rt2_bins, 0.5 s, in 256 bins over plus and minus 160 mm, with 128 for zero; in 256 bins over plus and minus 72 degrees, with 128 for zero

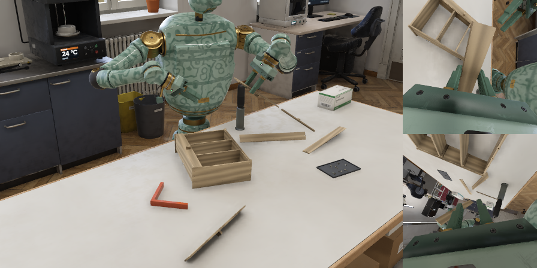R 473 -152 251, 19 81 -55, -84 -16 -52, 32. L 543 57 292, -14 -54 -83, -95 -17 27, 36. Base. Camera 2042 -697 834, -86 31 -41, 34 94 0

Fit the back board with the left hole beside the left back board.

0 129 158 156 164 113 135 172 123 111 178 96 144 136 255 128 128 128
